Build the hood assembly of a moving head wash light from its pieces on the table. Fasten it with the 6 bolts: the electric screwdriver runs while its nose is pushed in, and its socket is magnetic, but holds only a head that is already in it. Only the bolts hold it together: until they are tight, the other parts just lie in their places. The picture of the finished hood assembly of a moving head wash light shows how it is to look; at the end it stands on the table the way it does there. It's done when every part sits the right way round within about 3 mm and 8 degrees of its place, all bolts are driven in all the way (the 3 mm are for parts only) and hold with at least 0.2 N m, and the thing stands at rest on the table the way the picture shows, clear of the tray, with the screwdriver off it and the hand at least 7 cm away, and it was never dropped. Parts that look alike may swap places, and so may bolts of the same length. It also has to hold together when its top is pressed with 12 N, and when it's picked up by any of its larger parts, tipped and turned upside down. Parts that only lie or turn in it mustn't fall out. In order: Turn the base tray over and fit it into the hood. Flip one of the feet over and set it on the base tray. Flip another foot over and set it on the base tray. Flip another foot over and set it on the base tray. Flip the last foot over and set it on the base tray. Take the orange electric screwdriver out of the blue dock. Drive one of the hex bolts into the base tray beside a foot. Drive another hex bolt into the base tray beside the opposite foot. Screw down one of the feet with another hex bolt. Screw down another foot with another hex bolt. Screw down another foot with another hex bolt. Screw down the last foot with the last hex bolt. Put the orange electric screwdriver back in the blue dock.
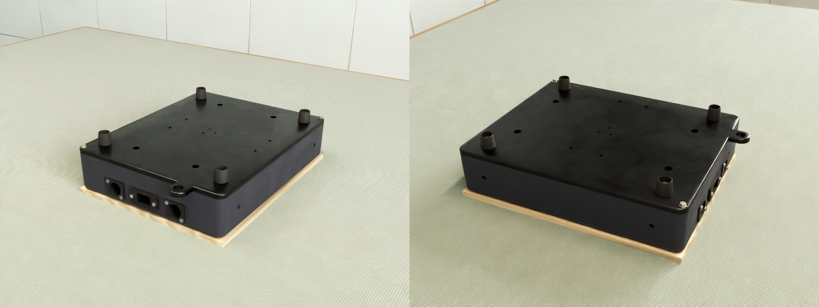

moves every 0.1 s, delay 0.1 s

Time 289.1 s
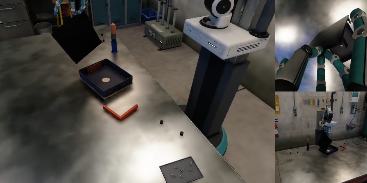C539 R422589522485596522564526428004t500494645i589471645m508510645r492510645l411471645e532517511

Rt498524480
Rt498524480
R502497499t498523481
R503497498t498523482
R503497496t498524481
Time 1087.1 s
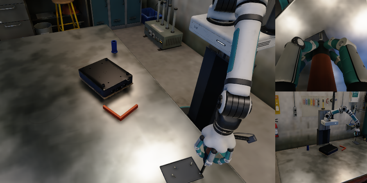C539 R565653353502600500409502458030t500477646i522493646m514519646r486519647l478493646e584524428

R477499508497508484500t498522487
R473501513495510480500t498522487
R472503516493511477500t498522487
R474506519491512477500t498522487
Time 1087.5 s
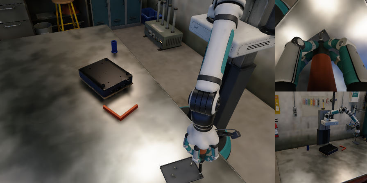C539 R557654356522597495408520467030t500477646i522493646m514519646r486519647l478493646e574526431

R476508521489512478500t498522487
R480511523488513479500t498522487i473508483r520473479
R483513525487514479500t498522487
R487514526487515480500t498522488l533512477
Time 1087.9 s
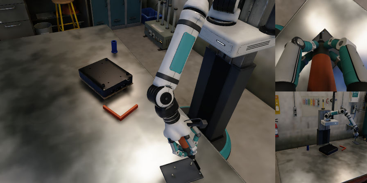C539 R548658363550583475414545479030t500478646i521493646m513519646r486519647l478493646e558532437

R490514527486517482500t498521488
R495515528486518484500t498521488
R498516528486519486500t498521487i473507483r519472478l532511477
R503516525487519488500t498521487
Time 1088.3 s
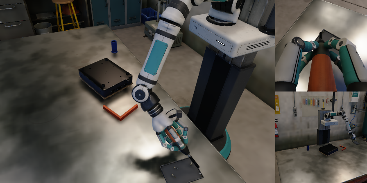C539 R544665374560557444426566488030t500478646i521494646m513519646r487520647l478494646e543542447

R506515521489517491500t498521487
R506513513493512495500t498521488l532511478
R503510506497507498500t498521488
R502505502499503499500t498521488l531512478
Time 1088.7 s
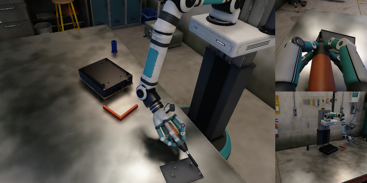C539 R545671381551542425432573494030t500478646i521494646m513519646r486520647l478493646e539549449

Rt498521488
Rt498521488
R500498502t498521488
Rt498521488
Rt498521488r519471478
